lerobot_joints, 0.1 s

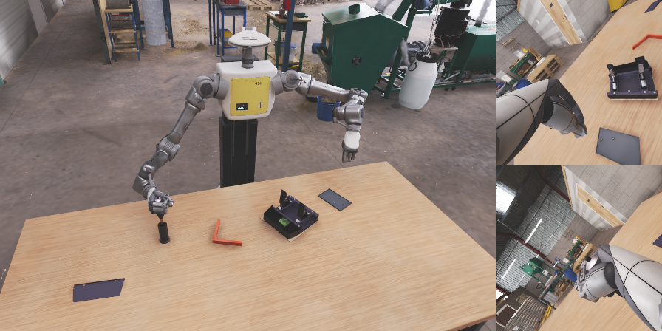R joints 11 35 20 89 98 -42 29, 690 -471 983, 50 87 2, 87 -50 3, 0, tips 22 62 116, 21 39 76, 6 38 75, -10 34 69. L joints 35 74 -29 123 66 -66 28, 608 336 1019, 0 0 -100, -91 42 0, 0, tips 19 -46 122, 20 -56 123, 7 -48 70, -11 -45 63. Torso joints 732. Base. Camera 1700 -475 1892, -78 24 -58, 27 96 4
{"right_j1.pos": 11.5, "right_j2.pos": 35.3, "right_j3.pos": 20.5, "right_j4.pos": 88.5, "right_j5.pos": 98.3, "right_j6.pos": -42.3, "right_j7.pos": 29.2, "right_grip.pos": 0, "right_thumb_x.pos": 22.0, "right_thumb_y.pos": 61.8, "right_thumb_z.pos": 116.1, "right_index_x.pos": 21.3, "right_index_y.pos": 38.9, "right_index_z.pos": 75.5, "right_middle_x.pos": 5.6, "right_middle_y.pos": 37.7, "right_middle_z.pos": 75.0, "right_ring_x.pos": -9.9, "right_ring_y.pos": 34.2, "right_ring_z.pos": 68.8, "left_j1.pos": 34.8, "left_j2.pos": 73.7, "left_j3.pos": -29.2, "left_j4.pos": 122.5, "left_j5.pos": 66.5, "left_j6.pos": -66.0, "left_j7.pos": 27.8, "left_grip.pos": 0, "left_thumb_x.pos": 18.9, "left_thumb_y.pos": -46.0, "left_thumb_z.pos": 122.1, "left_index_x.pos": 19.8, "left_index_y.pos": -55.5, "left_index_z.pos": 122.7, "left_middle_x.pos": 7.4, "left_middle_y.pos": -47.7, "left_middle_z.pos": 69.8, "left_ring_x.pos": -10.7, "left_ring_y.pos": -45.3, "left_ring_z.pos": 62.5, "t1.pos": 732.0, "forward.pos": 0.0, "left.pos": 0.0, "turn_left.pos": 0.0}

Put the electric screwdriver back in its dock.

{"right_j1.pos": 11.7, "right_j2.pos": 33.7, "right_j3.pos": 21.1, "right_j4.pos": 85.2, "right_j5.pos": 99.9, "right_j6.pos": -43.7, "right_j7.pos": 24.1, "right_grip.pos": 0, "right_thumb_x.pos": 23.2, "right_thumb_y.pos": 68.7, "right_thumb_z.pos": 111.9, "right_index_x.pos": 21.5, "right_index_y.pos": 46.9, "right_index_z.pos": 60.5, "right_middle_x.pos": 5.1, "right_middle_y.pos": 46.7, "right_middle_z.pos": 63.0, "right_ring_x.pos": -10.6, "right_ring_y.pos": 44.3, "right_ring_z.pos": 58.9, "left_j1.pos": 34.8, "left_j2.pos": 73.8, "left_j3.pos": -29.2, "left_j4.pos": 122.5, "left_j5.pos": 66.5, "left_j6.pos": -66.0, "left_j7.pos": 27.8, "left_grip.pos": 1, "left_thumb_x.pos": 18.9, "left_thumb_y.pos": -48.8, "left_thumb_z.pos": 120.9, "left_index_x.pos": 20.1, "left_index_y.pos": -53.2, "left_index_z.pos": 120.6, "left_middle_x.pos": 7.3, "left_middle_y.pos": -47.8, "left_middle_z.pos": 70.1, "left_ring_x.pos": -10.7, "left_ring_y.pos": -45.3, "left_ring_z.pos": 62.6, "t1.pos": 732.1, "forward.pos": 0.1, "left.pos": -0.1, "turn_left.pos": 0.0}
